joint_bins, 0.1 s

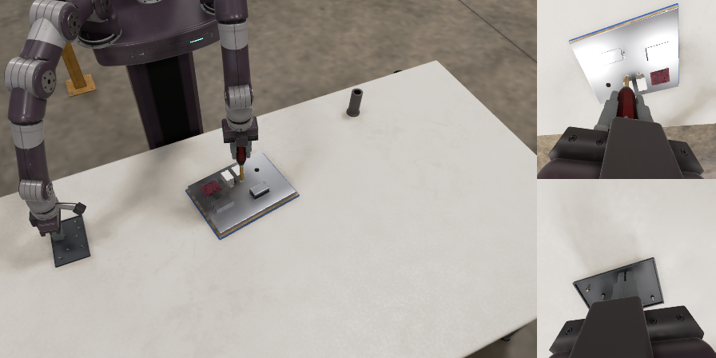R joints 37 77 19 58 -11 24 73, 425 -483 16, -2 -8 -100, -98 18 0, 2. L joints -15 49 18 89 2 25 -2, 467 74 160, -1 0 -100, -29 -96 1, 30. Torso joints 819. Base. Camera 1300 -241 1193, -55 27 -79, 42 91 2

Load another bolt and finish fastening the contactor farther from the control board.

128 128 128 128 128 128 128 0 129 128 128 128 128 129 127 0 128 128 128 128
